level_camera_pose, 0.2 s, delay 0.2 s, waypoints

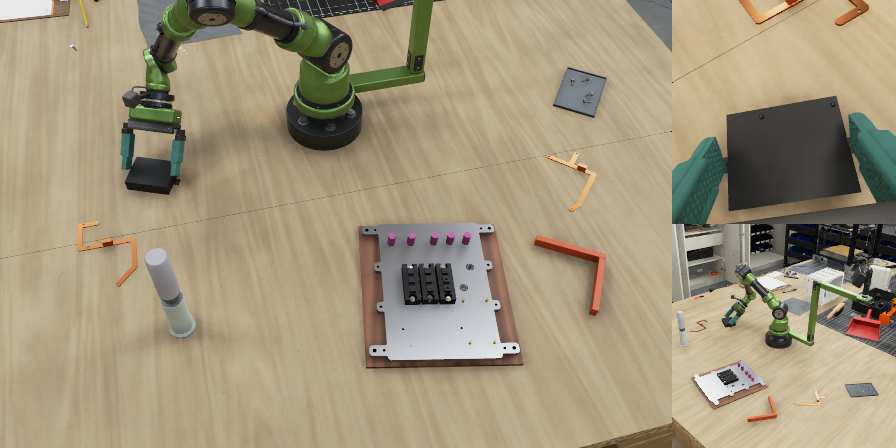R -379 997 908, -12 70 -70, -99 0 17, 94. Camera 1033, 0 79 61, 100 0 0
R405749477488570430401500517094

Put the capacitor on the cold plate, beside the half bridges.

R406745477494573432400500509094
